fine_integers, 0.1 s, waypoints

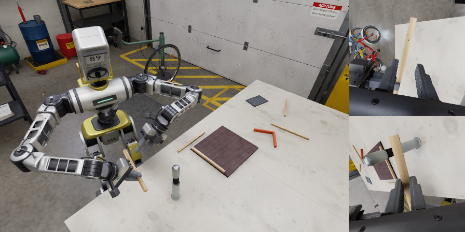R 514 -7 240, 0 71 -71, 0 -71 -71, 12. L 424 51 282, 0 -71 -71, 0 71 -71, 30. Base. Camera 1066 -143 1011, -67 38 -63, 49 87 0
51418,-665,23991,-23549,-10,17,1159,42407,5137,28180,-55,29002,-11978,3033,0,0,0

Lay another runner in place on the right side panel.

51432,-680,23984,-23545,-9,22,33,42347,4381,27495,-68,29000,-11987,3033,0,1,2
